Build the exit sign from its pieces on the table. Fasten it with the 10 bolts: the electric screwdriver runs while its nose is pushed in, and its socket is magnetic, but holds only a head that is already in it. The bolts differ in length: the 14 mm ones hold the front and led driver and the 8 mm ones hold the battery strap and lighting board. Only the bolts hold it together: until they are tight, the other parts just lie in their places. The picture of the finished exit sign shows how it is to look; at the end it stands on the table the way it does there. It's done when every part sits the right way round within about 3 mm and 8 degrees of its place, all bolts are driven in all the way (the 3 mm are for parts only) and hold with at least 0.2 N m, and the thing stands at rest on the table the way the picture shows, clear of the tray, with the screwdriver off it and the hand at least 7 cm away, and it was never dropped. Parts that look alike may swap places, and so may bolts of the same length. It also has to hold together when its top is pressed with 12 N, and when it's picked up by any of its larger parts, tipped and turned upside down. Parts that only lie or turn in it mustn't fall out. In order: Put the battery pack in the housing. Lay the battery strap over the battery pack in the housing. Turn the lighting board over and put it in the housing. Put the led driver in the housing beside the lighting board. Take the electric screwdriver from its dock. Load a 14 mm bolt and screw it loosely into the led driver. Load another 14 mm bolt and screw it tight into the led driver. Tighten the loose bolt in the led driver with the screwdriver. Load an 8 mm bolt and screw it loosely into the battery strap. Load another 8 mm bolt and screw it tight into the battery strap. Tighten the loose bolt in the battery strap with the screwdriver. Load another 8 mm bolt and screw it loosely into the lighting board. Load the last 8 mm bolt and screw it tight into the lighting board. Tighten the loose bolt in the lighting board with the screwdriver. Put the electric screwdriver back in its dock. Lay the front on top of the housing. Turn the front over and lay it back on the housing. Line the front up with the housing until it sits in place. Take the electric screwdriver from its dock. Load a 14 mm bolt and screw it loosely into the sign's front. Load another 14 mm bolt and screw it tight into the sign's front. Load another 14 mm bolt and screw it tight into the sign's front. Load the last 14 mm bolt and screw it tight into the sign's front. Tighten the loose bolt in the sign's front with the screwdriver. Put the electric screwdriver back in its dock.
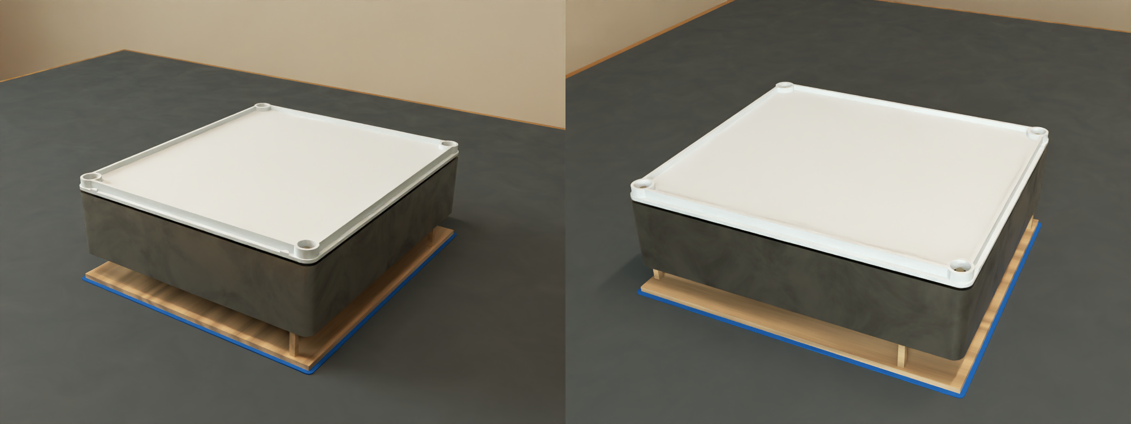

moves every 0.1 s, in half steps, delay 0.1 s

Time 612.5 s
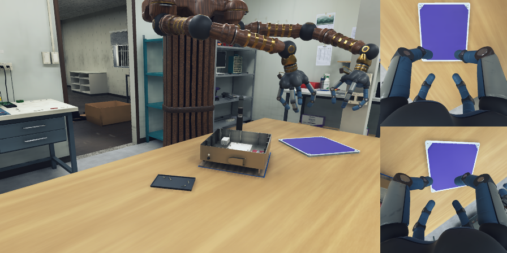C514 R637553566533594508581476447079t500451679i550500679m500550679r450500679e511462553 L704553582467594492419476553079t500550679i549500679m500451679r450500679e683451678

R498568502e508576499 L496566501e499578490
R498566502e508574497 L496564501e499574490
R498562500e509570495 L496560501e499570490
R496556501e507564493 L498554502e501564490
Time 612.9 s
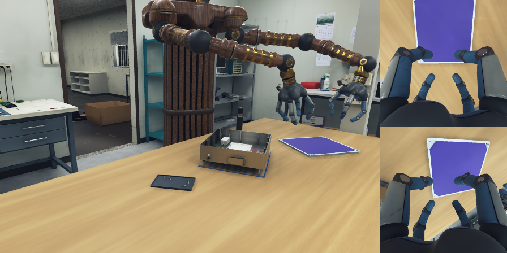C514 R637568566533594508581476447079t500451679i550500679m500550679r450500679e511478554 L704568583466594492419476553079t500550679i549500679m500451679r450500679e682467678

R497548504e507556491 L498548502e501558490
R498538502e509548491 L498540502e501550490
R498530502e509538491 L498528502
R498518500e509526491 L496518501
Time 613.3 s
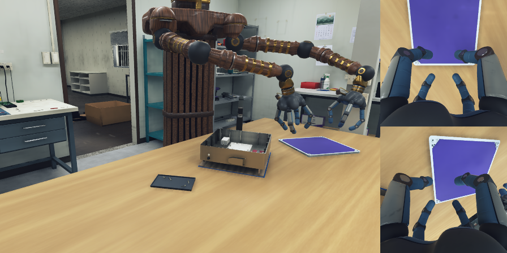C514 R636579566533594508581476447079t500451679i550500679m500550679r450500679e510489554 L704579583467594492419476553079t500550679i549500679m500451679r450500679e682478678

R498506502e509516493 Le502514488
L498498502
hold
hold
